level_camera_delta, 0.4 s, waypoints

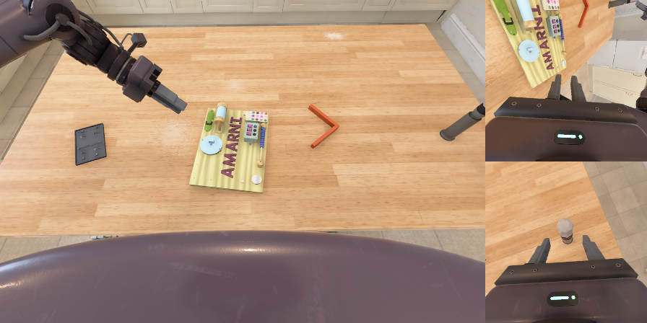R 712 435 403, 14 82 56, 97 0 -24, 64. L -156 408 368, 73 66 -19, 60 -74 -29, 18. Base. Head 0 62. Camera 638, 0 88 47, 100 0 0

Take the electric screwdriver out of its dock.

R503522515499516501500 L500500500 B500500500 E500499
